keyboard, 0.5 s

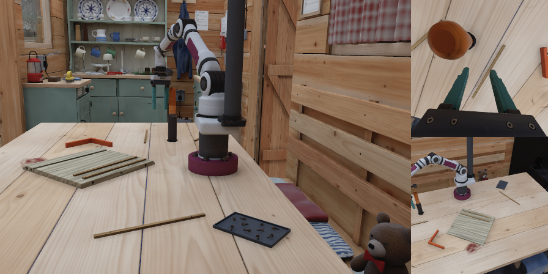R -198 242 1671, -2 100 -7, -87 -5 -48, 44. Camera 1149, 1 22 98, 100 -2 0

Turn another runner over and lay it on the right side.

> d93 f20 w37 i1 e24 l1
